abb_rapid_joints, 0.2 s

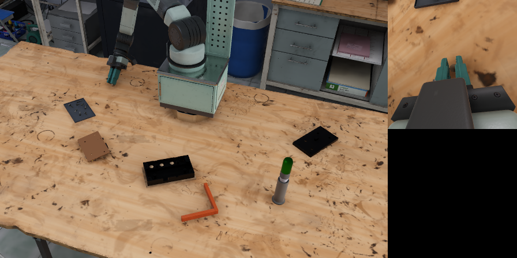R joints 128 67 11 105 47 44 -140, -44 -425 26, 73 -4 -68, -31 -91 -27, 16. Camera 1398 423 1161, -72 -21 -66, -30 95 3
MoveAbsJ [127.6,67.1,11.5,104.9,46.5,43.6,-139.7], vmax, fine, tool0;
g_MoveTo 15.7;

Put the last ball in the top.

MoveAbsJ [127.6,65.6,11.6,106.0,46.6,43.8,-139.3], vmax, fine, tool0;
g_MoveTo 12.7;
